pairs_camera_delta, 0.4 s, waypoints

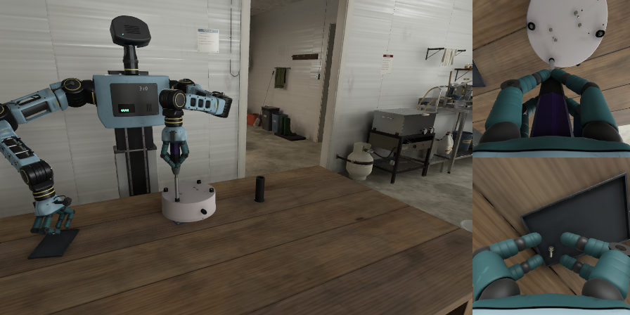R -606 258 955, 17 95 26, -19 29 -94, 23, tips 19 -20 110, 19 20 110, -19 20 109, -19 -20 110. L -214 20 982, -2 96 29, 99 -1 12, 0, tips 20 7 128, 19 -9 129, -19 -6 128, -19 8 129. Base. Camera 1320, 2 -95 -30

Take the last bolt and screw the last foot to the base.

R: position x=+0 y=+0 z=+0 thumb thumb_x=+0 thumb_y=+0 thumb_z=+0 index index_x=+0 index_y=+0 index_z=+0 middle middle_x=+0 middle_y=+0 middle_z=+0 ring ring_x=+0 ring_y=+0 ring_z=+0 | L: position x=+0 y=+1 z=-5 rotation rx=+0.2 ry=+0.0 rz=+0.1 thumb thumb_x=-1 thumb_y=-11 thumb_z=-6 index index_x=+0 index_y=+21 index_z=-12 middle middle_x=+0 middle_y=+19 middle_z=-11 ring ring_x=+0 ring_y=-22 ring_z=-12 | base forward=+0 left=+0 turn_left=+0.0
